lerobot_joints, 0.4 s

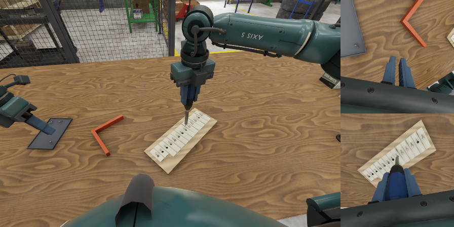R joints 98 36 -90 101 -83 93 -130, 454 -133 171, -1 0 -100, 25 -97 -1, 28. L joints 84 68 -86 96 -70 81 -3, 446 306 115, -5 -40 -91, -47 -80 38, 9. Torso joints 309. Base. Camera 109 -14 478, 68 -12 -72, -17 -99 0
{"right_j1.pos": 97.7, "right_j2.pos": 36.1, "right_j3.pos": -90.0, "right_j4.pos": 100.6, "right_j5.pos": -82.7, "right_j6.pos": 93.3, "right_j7.pos": -130.0, "right_grip.pos": 26, "left_j1.pos": 84.1, "left_j2.pos": 68.5, "left_j3.pos": -85.8, "left_j4.pos": 96.0, "left_j5.pos": -69.8, "left_j6.pos": 81.3, "left_j7.pos": -3.3, "left_grip.pos": 8, "t1.pos": 309.5, "forward.pos": 0.0, "left.pos": 0.0, "turn_left.pos": 0.0}

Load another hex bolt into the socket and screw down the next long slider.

{"right_j1.pos": 97.9, "right_j2.pos": 35.8, "right_j3.pos": -90.1, "right_j4.pos": 100.7, "right_j5.pos": -82.9, "right_j6.pos": 93.5, "right_j7.pos": -129.6, "right_grip.pos": 0, "left_j1.pos": 84.5, "left_j2.pos": 66.1, "left_j3.pos": -89.5, "left_j4.pos": 94.3, "left_j5.pos": -80.8, "left_j6.pos": 81.5, "left_j7.pos": 26.4, "left_grip.pos": 8, "t1.pos": 309.5, "forward.pos": 0.0, "left.pos": 0.1, "turn_left.pos": 0.0}
